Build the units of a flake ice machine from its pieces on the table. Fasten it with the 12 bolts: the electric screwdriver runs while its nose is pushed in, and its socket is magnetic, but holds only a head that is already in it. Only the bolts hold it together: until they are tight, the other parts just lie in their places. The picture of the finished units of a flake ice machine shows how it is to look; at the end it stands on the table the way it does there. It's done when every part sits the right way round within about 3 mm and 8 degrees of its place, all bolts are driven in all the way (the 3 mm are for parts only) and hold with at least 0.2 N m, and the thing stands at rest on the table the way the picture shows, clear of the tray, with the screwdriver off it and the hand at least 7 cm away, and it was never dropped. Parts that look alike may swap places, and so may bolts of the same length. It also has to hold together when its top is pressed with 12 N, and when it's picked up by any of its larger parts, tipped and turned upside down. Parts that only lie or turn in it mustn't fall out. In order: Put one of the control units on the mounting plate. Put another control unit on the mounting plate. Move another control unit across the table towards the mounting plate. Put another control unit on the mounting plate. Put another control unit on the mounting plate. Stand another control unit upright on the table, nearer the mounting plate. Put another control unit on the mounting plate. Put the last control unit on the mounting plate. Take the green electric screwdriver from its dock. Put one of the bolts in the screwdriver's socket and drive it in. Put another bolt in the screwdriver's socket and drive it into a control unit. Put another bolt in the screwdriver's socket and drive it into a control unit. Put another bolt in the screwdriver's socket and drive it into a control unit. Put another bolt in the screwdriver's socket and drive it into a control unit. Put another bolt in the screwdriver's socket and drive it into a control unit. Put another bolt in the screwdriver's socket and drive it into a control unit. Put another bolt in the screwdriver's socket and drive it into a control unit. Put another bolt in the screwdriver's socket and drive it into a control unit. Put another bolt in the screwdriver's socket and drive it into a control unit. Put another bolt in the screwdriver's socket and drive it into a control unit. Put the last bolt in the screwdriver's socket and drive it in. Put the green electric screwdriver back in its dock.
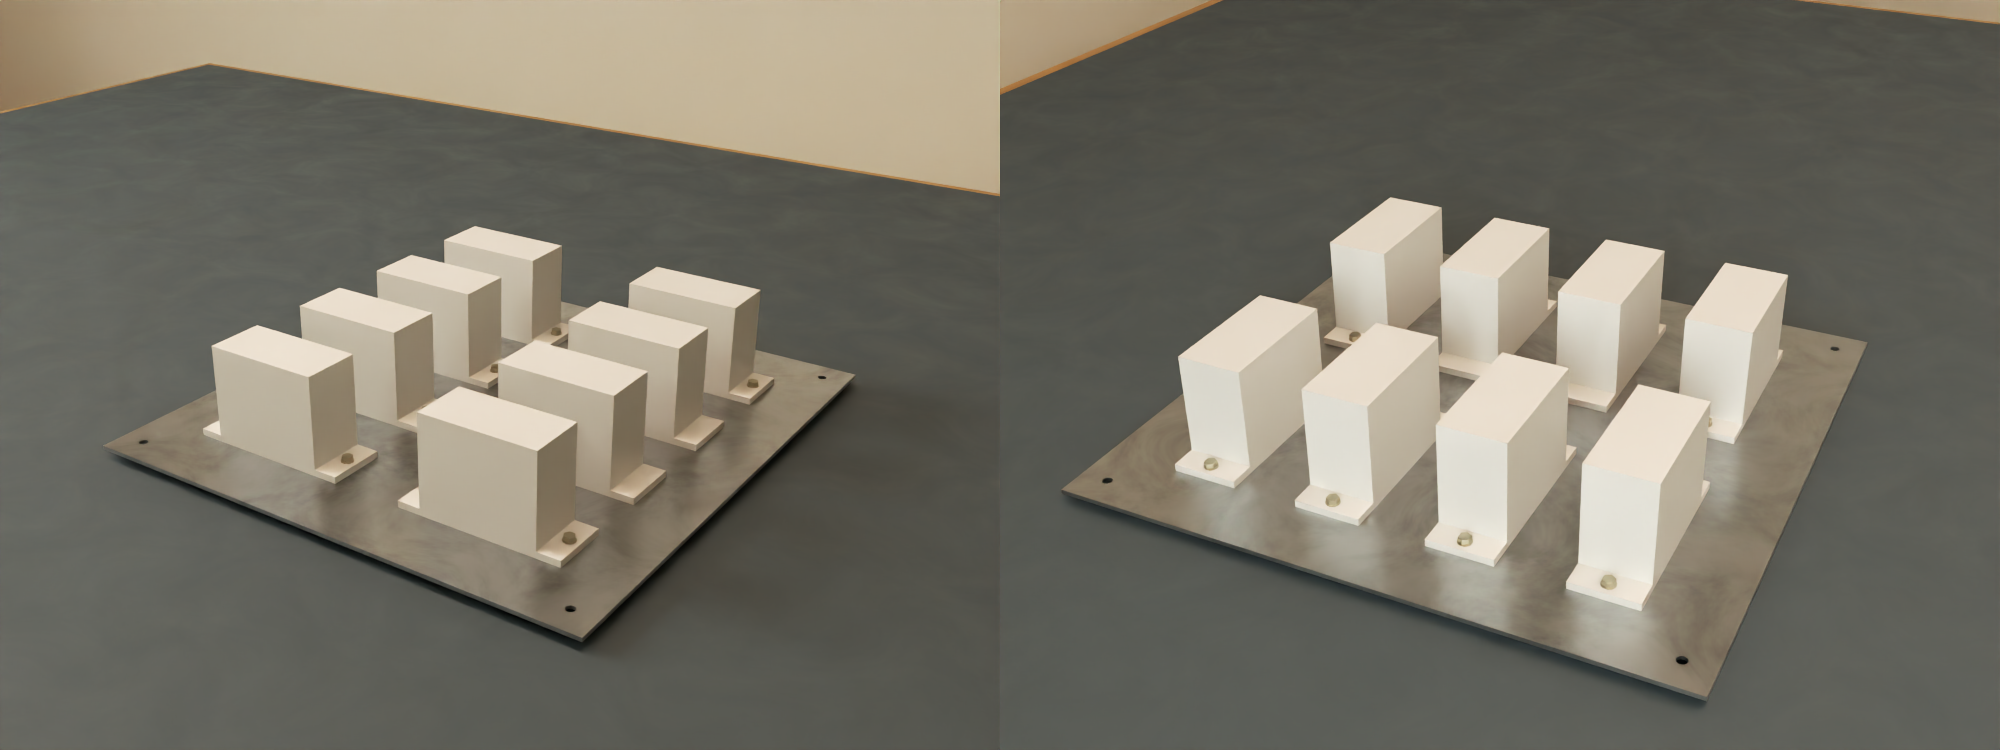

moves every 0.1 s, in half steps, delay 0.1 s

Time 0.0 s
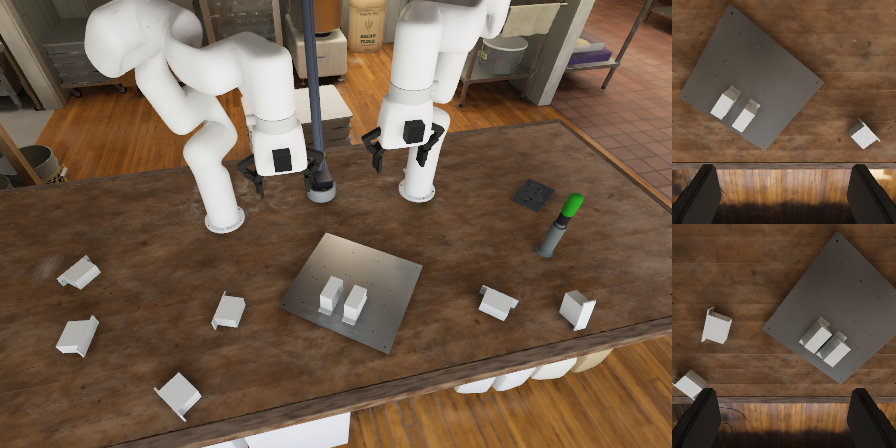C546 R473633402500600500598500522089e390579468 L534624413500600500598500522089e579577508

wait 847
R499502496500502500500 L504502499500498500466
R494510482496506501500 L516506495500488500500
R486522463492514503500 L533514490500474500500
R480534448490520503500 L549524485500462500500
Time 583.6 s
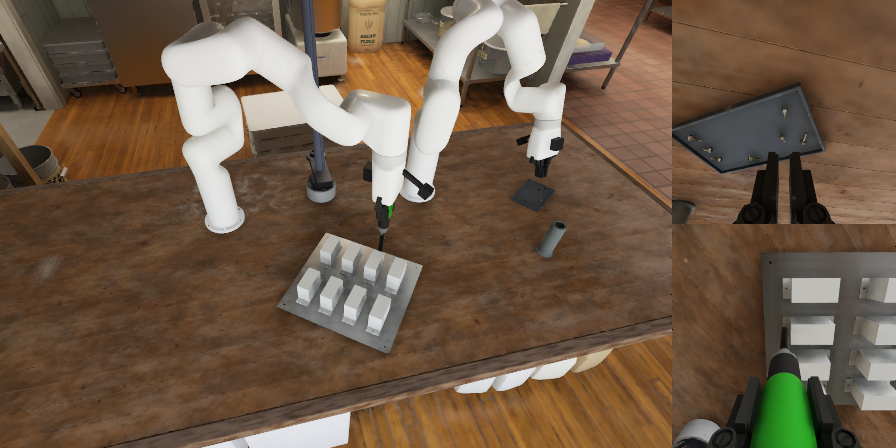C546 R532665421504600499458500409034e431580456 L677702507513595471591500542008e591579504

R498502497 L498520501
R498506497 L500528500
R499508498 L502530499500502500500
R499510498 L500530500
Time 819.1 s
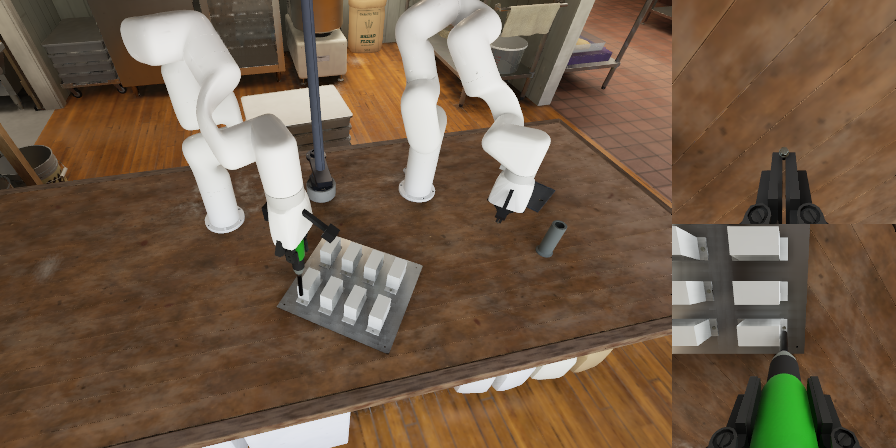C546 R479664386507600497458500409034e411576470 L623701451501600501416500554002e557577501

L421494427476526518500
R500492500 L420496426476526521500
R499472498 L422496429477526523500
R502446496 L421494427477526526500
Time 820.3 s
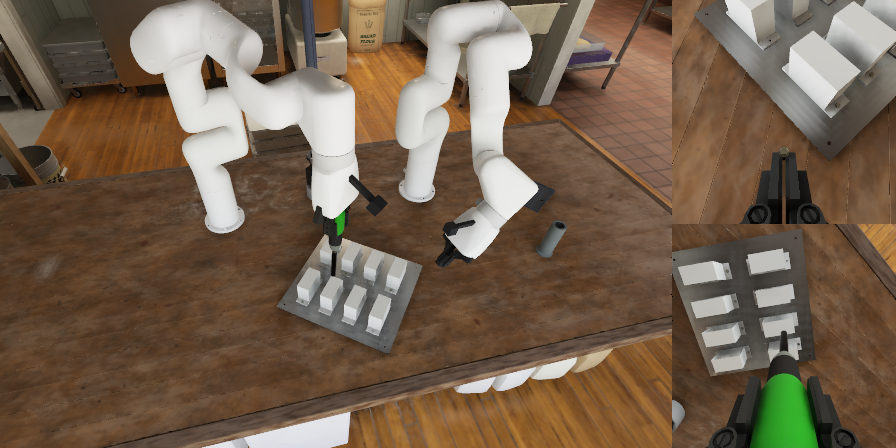C546 R503641386503600495442497419034e419577460 L569698405437573474462500592002e576577490

R608486505497528500500 L437496442487520535500
R607488508499528498500 L449496454490518530500
R605488508499530496500 L462498464494512522500
R606488509499532496500 L474500472497508515500
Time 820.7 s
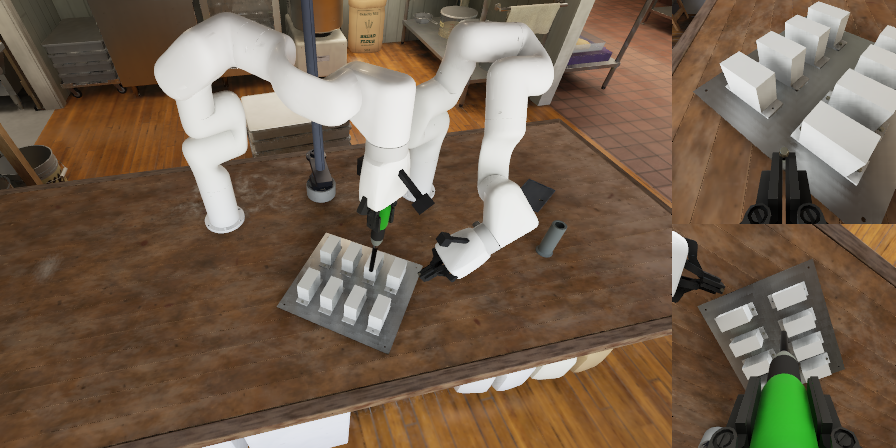C546 R526638387501600493426497433034e432582447 L557697394419555479476500597002e587583475

R600496511499534496500 L487500487499504508500
R587504511499532496500
R566514507499526496500 L502498499
R545524503500518497500
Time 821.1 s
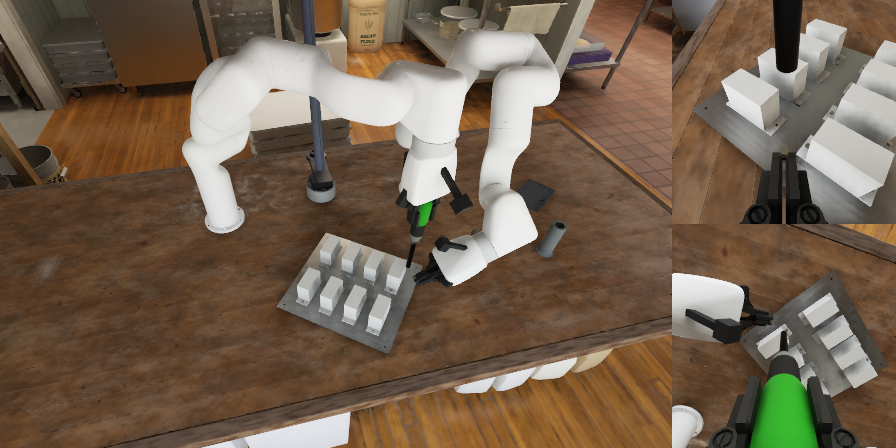C546 R546639390502600493412499453034e448593438 L554697391415550481478500598002e590586471

R524532502 L502500499
R510528503500502497500
R501512502
hold
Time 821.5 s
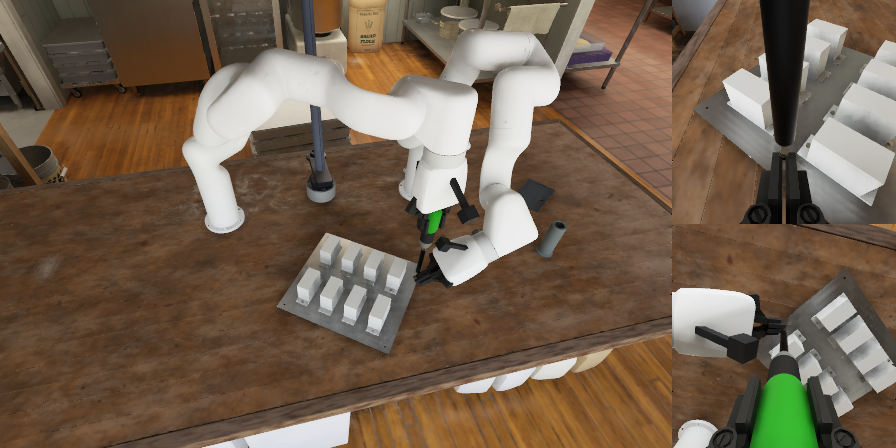C546 R551645390503600493409500458034e453597437 L554697391415550481478500598002e590586471

R500496500500500500500
hold
hold
hold
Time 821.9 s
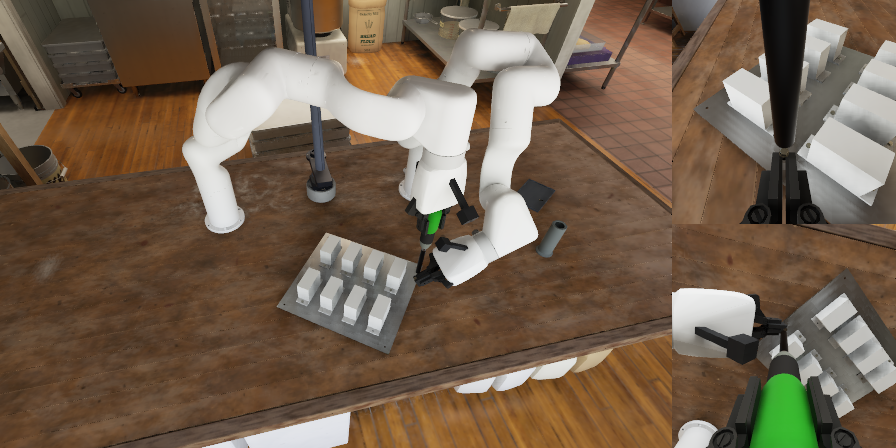C546 R551645390503600493409500458034e453596437 L554697391415550481478500598002e590586471

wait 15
R500498500500502500500
R498492501500506500500
R498490501500512500500
R499490498500520500500
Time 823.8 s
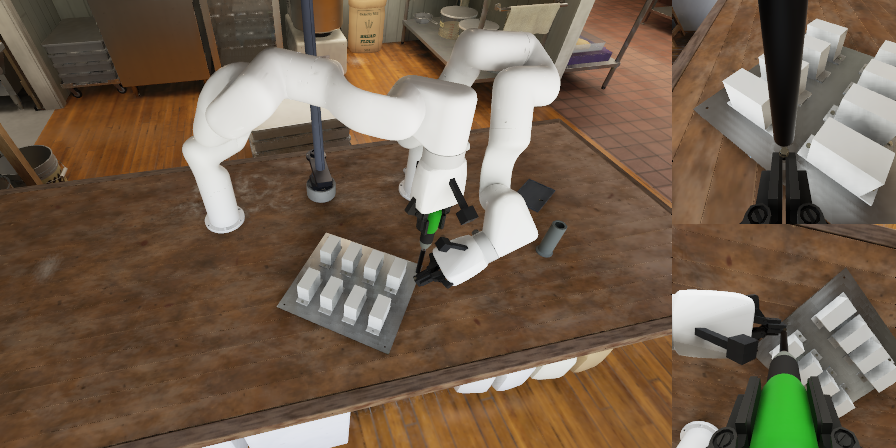C546 R551645390503600493408500460034e453596437 L554697391415550481478500598002e590586471

R499496498500526500500
R497502500500528500500
R498500501500526500500
R498498501498524501500
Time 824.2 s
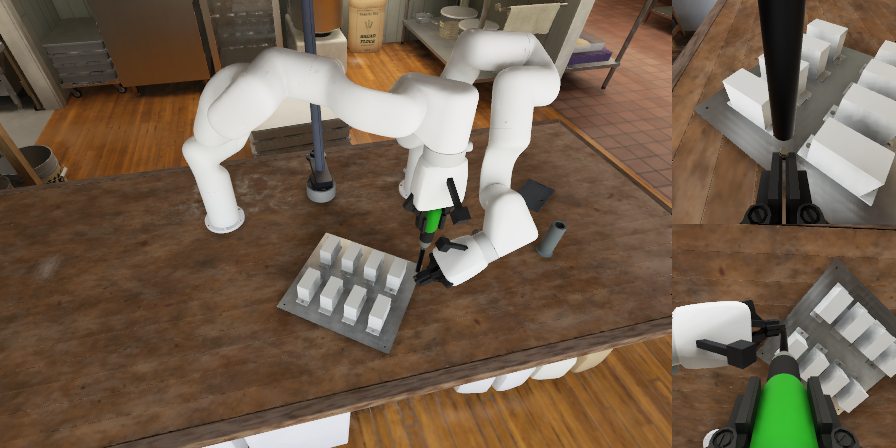C546 R551644390502600493403500477034e454597438 L554697391415550481478500598002e590586471

R499498498498520501500
R499500498500516500500
R500500500500510500500
R500498503500504500500
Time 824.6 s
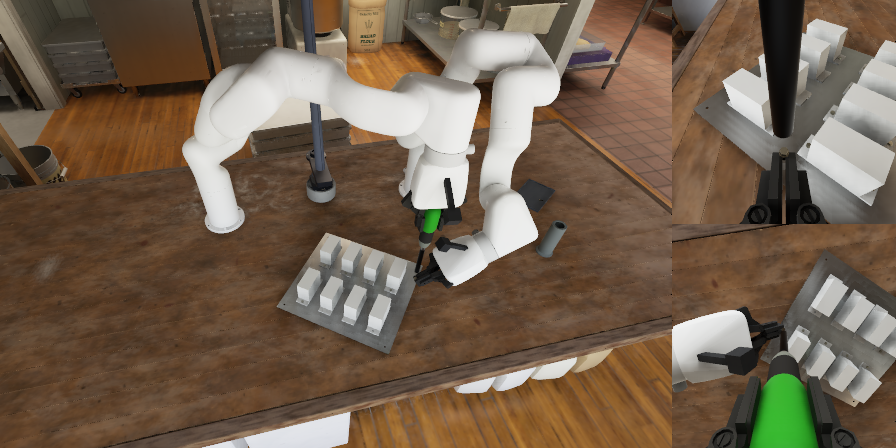C546 R550644390500600492400499493034e455597438 L554697391415550481478500598002e590586471

R501498502500502500500
R499498498
hold
hold
